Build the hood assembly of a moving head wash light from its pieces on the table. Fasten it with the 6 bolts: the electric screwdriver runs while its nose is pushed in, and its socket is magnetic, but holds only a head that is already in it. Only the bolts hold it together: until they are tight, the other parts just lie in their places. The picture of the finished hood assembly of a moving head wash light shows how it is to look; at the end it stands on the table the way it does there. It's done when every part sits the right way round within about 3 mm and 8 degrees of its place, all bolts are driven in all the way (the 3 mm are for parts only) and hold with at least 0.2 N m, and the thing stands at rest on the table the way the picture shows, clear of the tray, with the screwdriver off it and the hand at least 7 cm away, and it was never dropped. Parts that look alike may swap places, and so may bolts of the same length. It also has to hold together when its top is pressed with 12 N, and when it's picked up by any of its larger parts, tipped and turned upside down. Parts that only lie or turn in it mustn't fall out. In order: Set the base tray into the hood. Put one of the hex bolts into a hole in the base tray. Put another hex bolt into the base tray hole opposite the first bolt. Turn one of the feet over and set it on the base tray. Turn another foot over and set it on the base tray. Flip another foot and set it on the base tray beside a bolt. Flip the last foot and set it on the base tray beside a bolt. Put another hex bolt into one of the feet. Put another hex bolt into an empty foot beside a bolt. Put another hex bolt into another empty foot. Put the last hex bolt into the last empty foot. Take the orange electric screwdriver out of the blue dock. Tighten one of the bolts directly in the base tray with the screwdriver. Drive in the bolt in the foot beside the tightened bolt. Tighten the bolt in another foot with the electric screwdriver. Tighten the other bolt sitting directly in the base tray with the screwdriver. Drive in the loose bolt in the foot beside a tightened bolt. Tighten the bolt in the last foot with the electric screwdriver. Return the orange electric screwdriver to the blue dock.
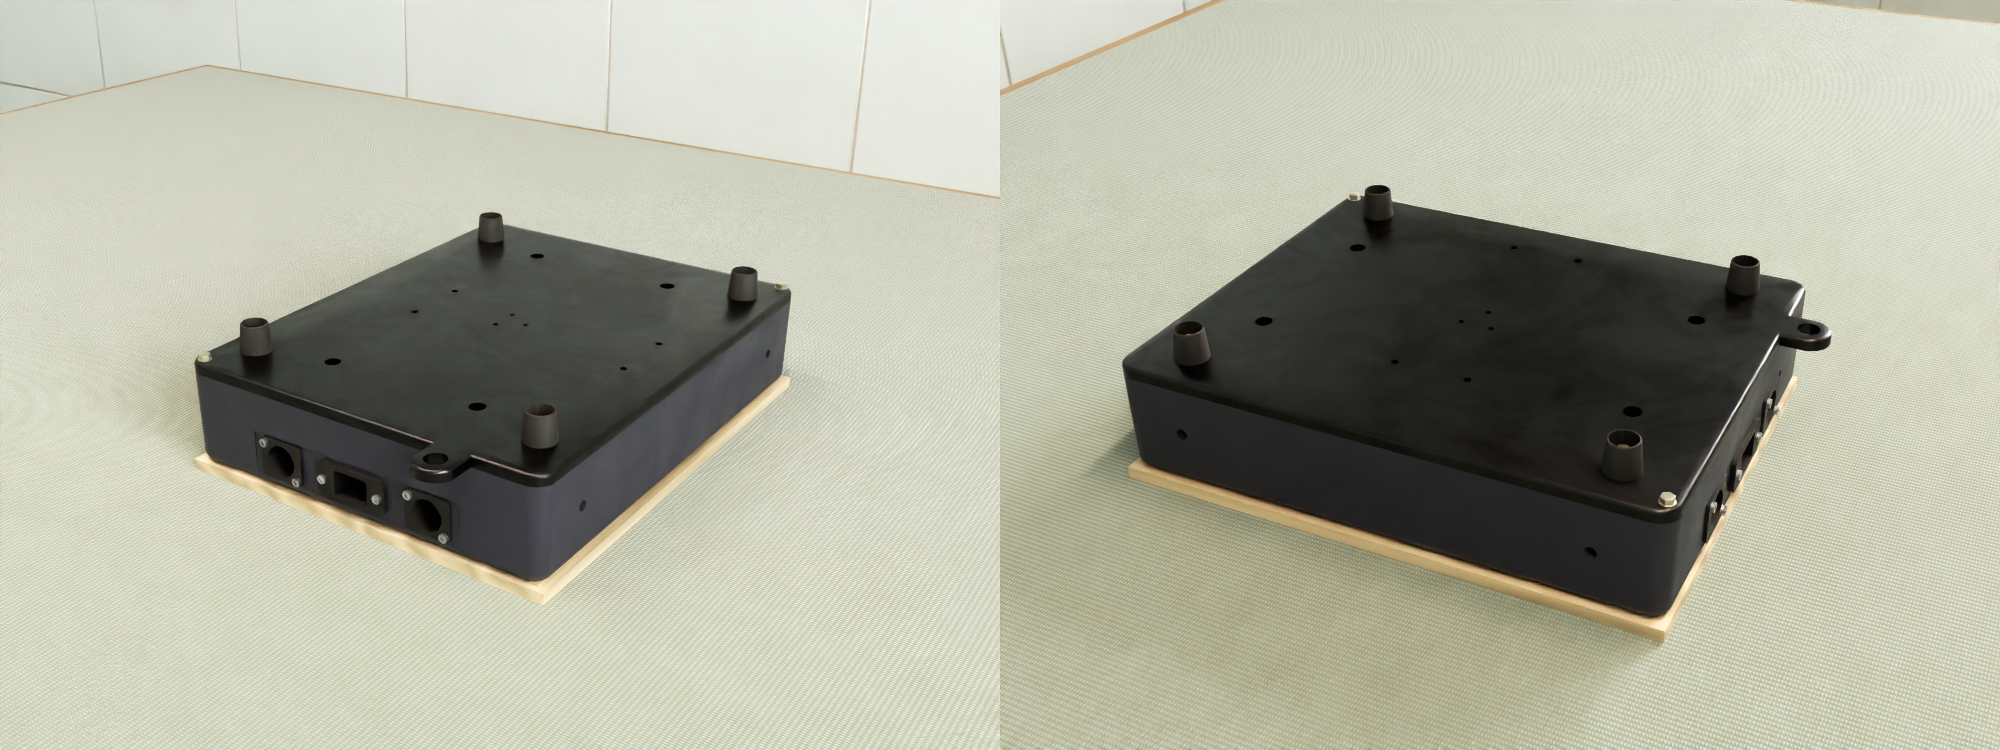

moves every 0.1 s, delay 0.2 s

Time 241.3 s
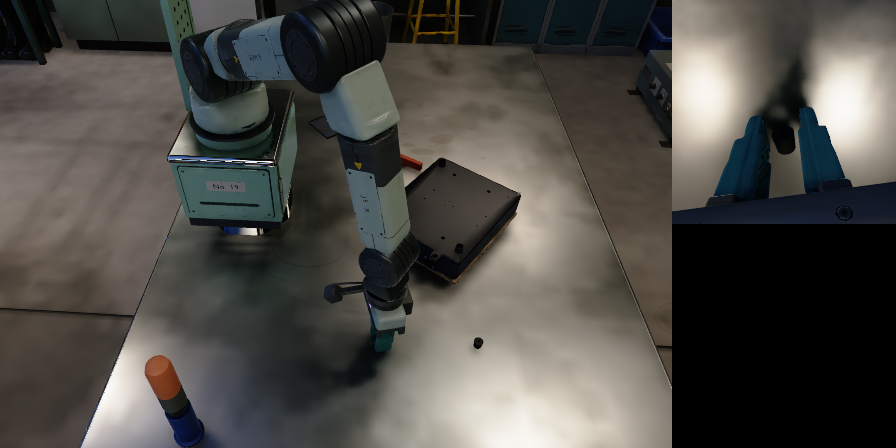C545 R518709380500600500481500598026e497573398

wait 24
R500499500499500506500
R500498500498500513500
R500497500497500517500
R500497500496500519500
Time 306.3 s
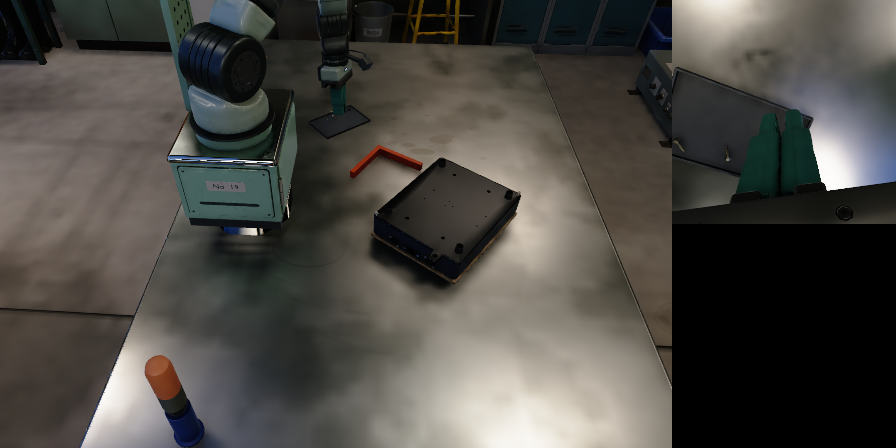C545 R503690542510597479459484410006e490558523

R530486483487509489500
R529487481487509489500
R528489480487509489500
R527492478488508489500
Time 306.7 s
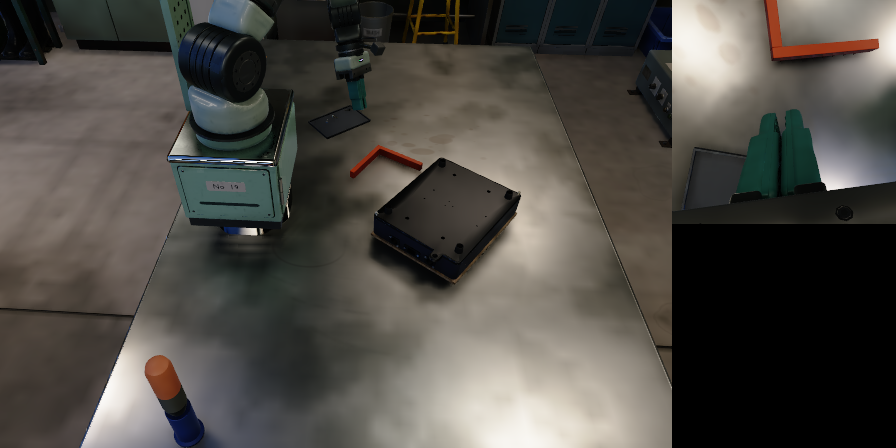C545 R514684535519590460446476420006e488558524

R525494476488508488500
R524495475488508488500
R523496473488508488500
R523496473489507488500
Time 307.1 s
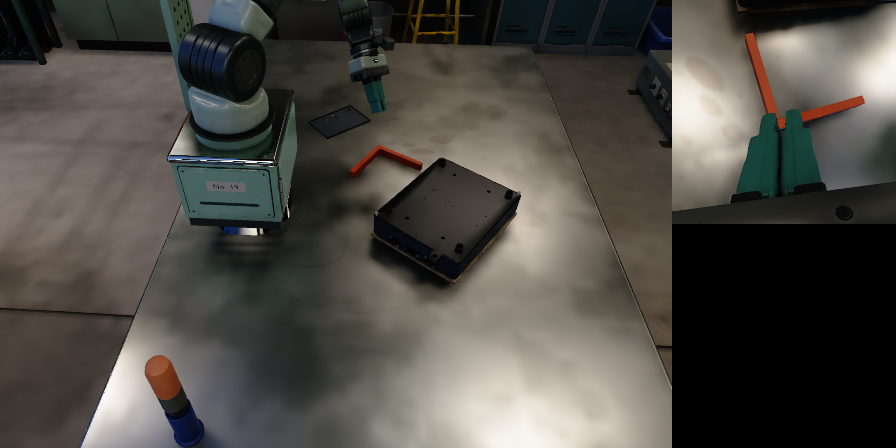C545 R527680524527575439430472434006e488564529

R523496473489507487500
R524497472488507486500
R524497473489507487500e501524513
R524496474489506487500
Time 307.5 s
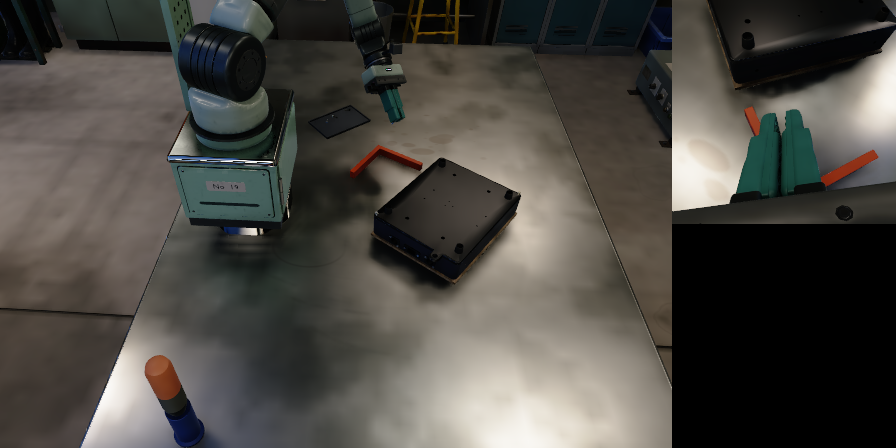C545 R536679513532560426419476446006e488570533

R525495474489506486500
R525495475489506486500
R524497476489505486500
R525499474489505486500
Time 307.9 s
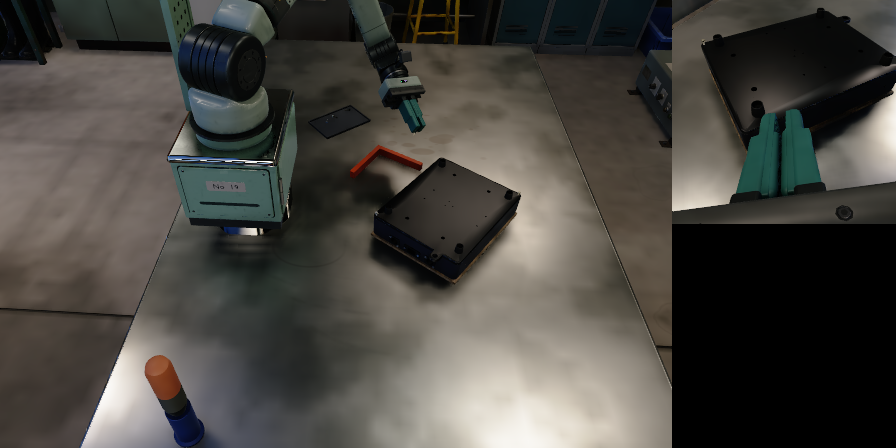C545 R549676500534537413410487459006e491584539

R524502475490504487500
R519509481493503491500
R514514486496502494500
R507514492
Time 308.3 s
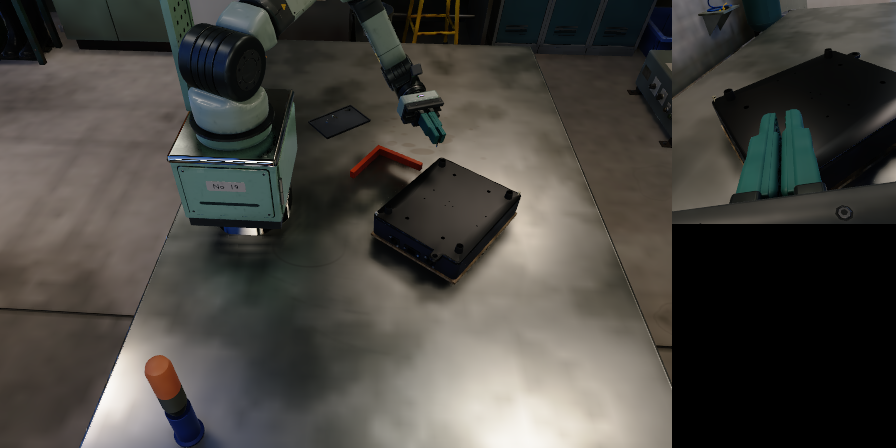C545 R558677491533519407406498466006e495595540

R502512498
hold
hold
R500500500
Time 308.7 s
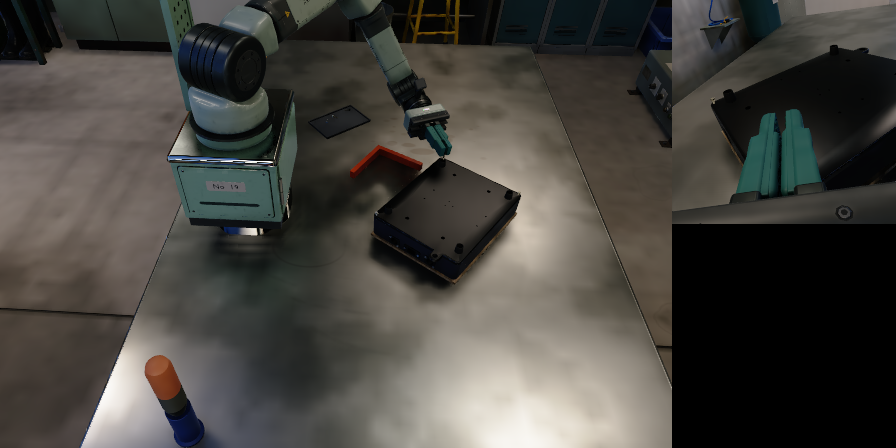C545 R560683488533515407406501467006e498604539

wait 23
R500502500499499501500
R500503501499499502500
R500504501
R500503500
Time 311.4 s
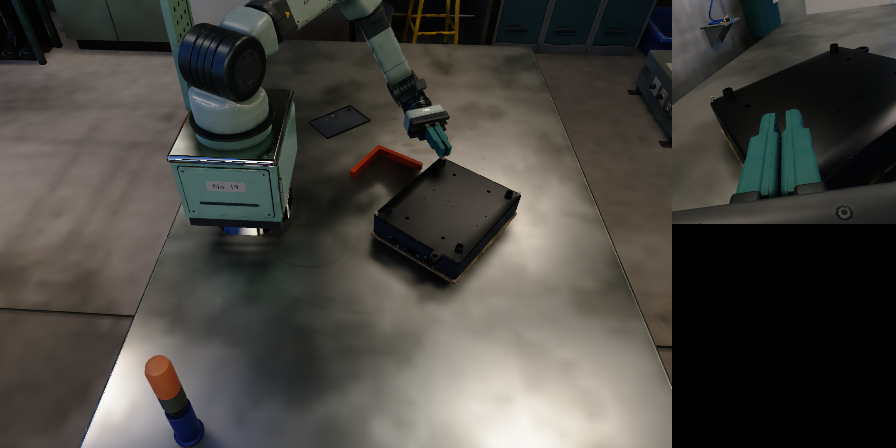C545 R560683488533515407406499466006e498605540

R499503500
hold
R500501500
hold
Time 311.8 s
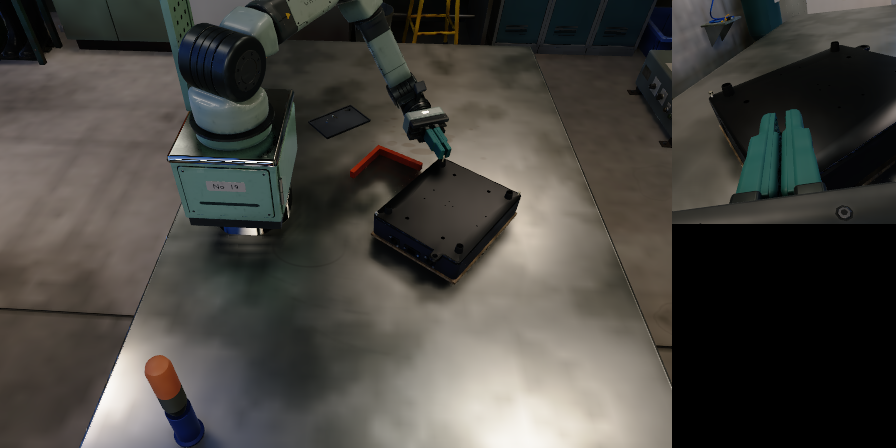C545 R560685488533515407406499466006e498606540

hold
hold
Re503498498
hold
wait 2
